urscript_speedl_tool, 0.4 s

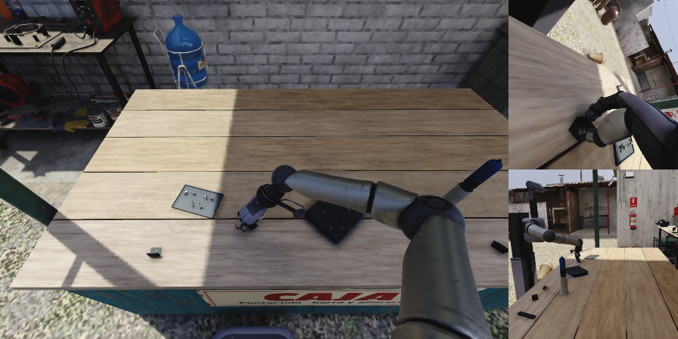R -14 616 302, -10 98 15, -83 0 -55, 19, tips 12 24 104, 20 55 105, 6 56 105, -9 34 55. Base. Head 0 50. Camera 639, 0 77 64, 100 0 0

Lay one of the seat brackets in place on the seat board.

speedl(in_tool([-0.001, 0.002, -0.004, 0.00, 0.26, 0.00]), a=5)
rq_move(194)
set_thumb([0.000, 0.000, 0.000])
set_index([0.000, 0.000, 0.000])
set_middle([0.000, 0.000, 0.000])
set_ring([0.000, 0.000, 0.000])
set_base([0.000, 0.000, 0.000])
set_head([0.00, 0.00])
